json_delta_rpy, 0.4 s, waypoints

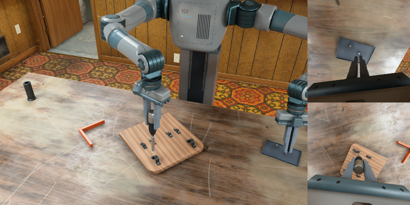R 731 -19 204, -1 0 -100, -37 -93 0, 31. L 520 502 38, 23 6 -97, -23 97 0, 7. Base. Camera 1486 259 857, -77 -28 -57, -33 94 -1

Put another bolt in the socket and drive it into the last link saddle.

{"right": {"position": {"x": 0.3, "y": 0.0, "z": 0.6}, "rotation": {"roll": -0.1, "pitch": 0.0, "yaw": 0.0}, "grip": 0.17}, "left": {"position": {"x": -1.7, "y": 2.8, "z": -5.4}, "rotation": {"roll": 0.9, "pitch": -3.4, "yaw": -4.5}, "grip": 0.07}}
